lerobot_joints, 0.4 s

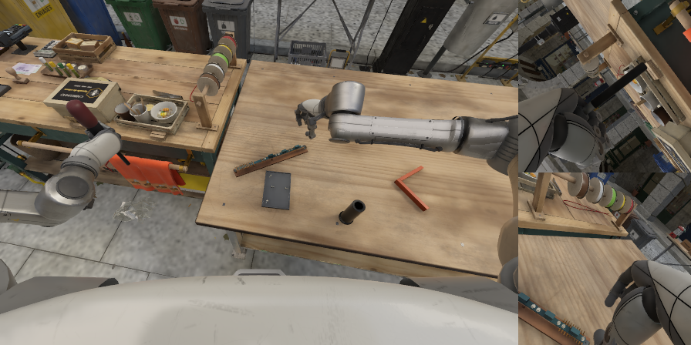R joints 55 56 -75 114 35 -55 61, 640 -153 134, 0 0 -100, 92 39 0, 21, tips 15 25 122, 17 77 123, 7 47 80, -11 43 71. L joints 64 92 -122 129 -48 -76 49, 521 457 252, 70 71 -9, -70 71 12, 0, tips 24 -69 112, 22 -45 68, 5 -43 69, -11 -41 63. Torso joints 755. Base. Head 0 58. Camera 125 6 679, 53 0 -85, 0 -100 0
{"right_j1.pos": 55.1, "right_j2.pos": 56.0, "right_j3.pos": -75.1, "right_j4.pos": 114.1, "right_j5.pos": 34.9, "right_j6.pos": -54.7, "right_j7.pos": 61.4, "right_grip.pos": 20, "right_thumb_x.pos": 15.5, "right_thumb_y.pos": 25.0, "right_thumb_z.pos": 122.3, "right_index_x.pos": 17.2, "right_index_y.pos": 76.6, "right_index_z.pos": 123.4, "right_middle_x.pos": 6.7, "right_middle_y.pos": 46.9, "right_middle_z.pos": 79.8, "right_ring_x.pos": -10.7, "right_ring_y.pos": 43.3, "right_ring_z.pos": 71.5, "left_j1.pos": 63.6, "left_j2.pos": 91.6, "left_j3.pos": -122.5, "left_j4.pos": 129.5, "left_j5.pos": -47.8, "left_j6.pos": -75.8, "left_j7.pos": 48.6, "left_grip.pos": 0, "left_thumb_x.pos": 23.5, "left_thumb_y.pos": -68.6, "left_thumb_z.pos": 112.4, "left_index_x.pos": 21.9, "left_index_y.pos": -45.1, "left_index_z.pos": 68.4, "left_middle_x.pos": 5.4, "left_middle_y.pos": -43.3, "left_middle_z.pos": 68.6, "left_ring_x.pos": -10.7, "left_ring_y.pos": -40.7, "left_ring_z.pos": 63.2, "t1.pos": 755.5, "forward.pos": 0.0, "left.pos": 0.0, "turn_left.pos": 0.0, "pan.pos": 0.0, "tilt.pos": 58.0}

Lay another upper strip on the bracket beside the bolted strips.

{"right_j1.pos": 55.0, "right_j2.pos": 56.1, "right_j3.pos": -75.0, "right_j4.pos": 114.1, "right_j5.pos": 34.9, "right_j6.pos": -54.5, "right_j7.pos": 61.4, "right_grip.pos": 20, "right_thumb_x.pos": 15.4, "right_thumb_y.pos": 25.4, "right_thumb_z.pos": 122.4, "right_index_x.pos": 17.1, "right_index_y.pos": 76.2, "right_index_z.pos": 123.3, "right_middle_x.pos": 6.7, "right_middle_y.pos": 46.9, "right_middle_z.pos": 79.8, "right_ring_x.pos": -10.7, "right_ring_y.pos": 43.0, "right_ring_z.pos": 70.9, "left_j1.pos": 63.8, "left_j2.pos": 91.7, "left_j3.pos": -122.4, "left_j4.pos": 129.8, "left_j5.pos": -47.5, "left_j6.pos": -75.7, "left_j7.pos": 48.4, "left_grip.pos": 0, "left_thumb_x.pos": 24.4, "left_thumb_y.pos": -70.9, "left_thumb_z.pos": 110.8, "left_index_x.pos": 21.9, "left_index_y.pos": -45.4, "left_index_z.pos": 67.2, "left_middle_x.pos": 5.1, "left_middle_y.pos": -50.5, "left_middle_z.pos": 64.9, "left_ring_x.pos": -10.9, "left_ring_y.pos": -42.9, "left_ring_z.pos": 59.6, "t1.pos": 755.6, "forward.pos": -10.4, "left.pos": -43.7, "turn_left.pos": 0.0, "pan.pos": 0.0, "tilt.pos": 58.0}
